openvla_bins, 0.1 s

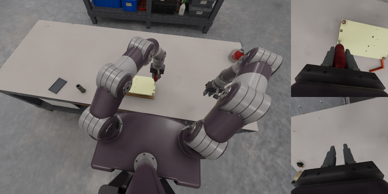R 442 -23 853, -1 41 91, -99 -15 6, 27. L 81 -154 905, -1 42 91, -99 -15 6, 34. Base. Camera 988, 0 -40 -92

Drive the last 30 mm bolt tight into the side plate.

128 128 128 128 128 128 72 128 127 127 128 128 128 64 128 128 128
